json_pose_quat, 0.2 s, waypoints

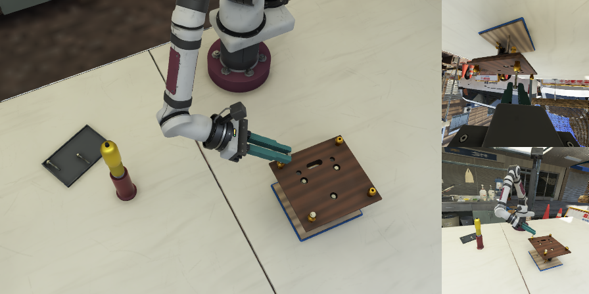R 361 -80 163, 44 78 -44, -87 49 0, 11. Camera 719 -395 1005, -45 21 -87, 43 90 0
{"arm": {"position": [0.361, -0.080, 0.163], "rotation": [0.454, -0.429, 0.734, 0.267], "gripper": 0.011}}

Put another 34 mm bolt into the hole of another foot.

{"arm": {"position": [0.360, -0.082, 0.164], "rotation": [0.478, -0.418, 0.718, 0.284], "gripper": 0.000}}
